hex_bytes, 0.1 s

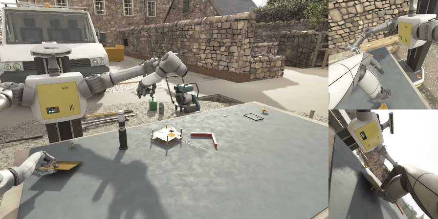R -455 505 711, 45 69 57, 3 -65 76, 0, tips 17 41 133, 18 57 135, 7 47 69, -11 45 61. L -103 299 1075, -15 92 37, 88 -4 47, 31, tips 13 -18 134, 16 -84 135, 7 -47 80, -11 -44 71. Base. Camera 549, 0 33 94, 100 1 0

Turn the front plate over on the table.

7FB7FF801800800800FFB8008008008008008008008008008008117FE800800800800800800B2B800800800800800800800800800800800800800800800
